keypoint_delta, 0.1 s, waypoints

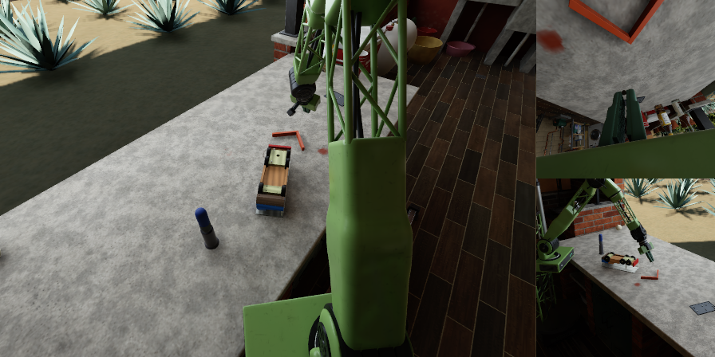R 174 582 928, 23 82 53, -84 -10 53, 6. Base. Head -8 48. Camera 739, 0 74 67, 100 0 0

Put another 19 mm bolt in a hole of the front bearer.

R473484396442521482459514481 B500500500 E505500
